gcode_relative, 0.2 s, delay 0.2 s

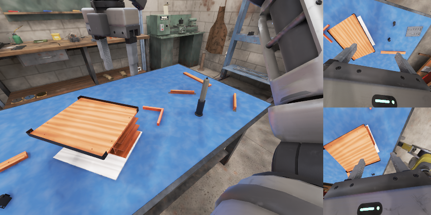R 437 -149 1146, -1 0 -100, -88 -47 0, 73. L 452 142 1229, 0 0 -100, 0 100 0, 110. Base. Head -35 38. Camera 111 -50 1267, 65 -45 -62, -57 -82 0

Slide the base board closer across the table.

T1 G91 G1 X25.0 Y-1.8 Z-22.8 A0.5 B0.2 C-12.0 S62.3
